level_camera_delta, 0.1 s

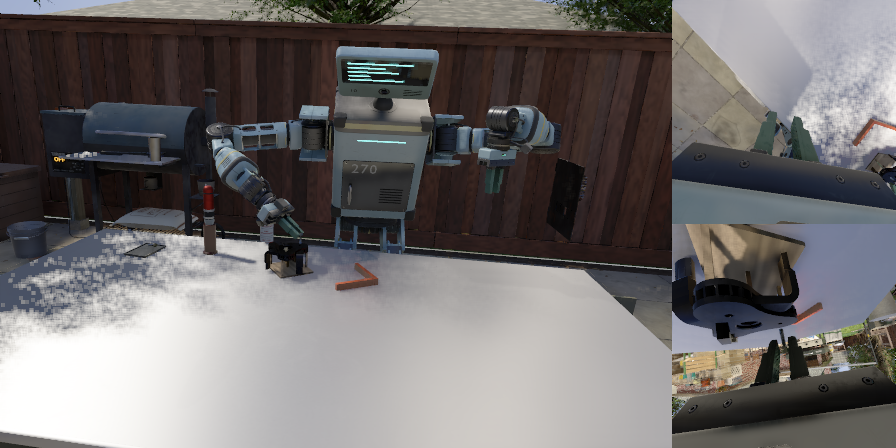R -100 411 1298, 72 55 -42, 50 0 86, 13. L 487 252 1325, 0 100 0, -87 0 -50, 22. Base. Camera 522, 1 28 96, 100 -5 0

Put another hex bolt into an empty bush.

R500501500500500500487 L500500500
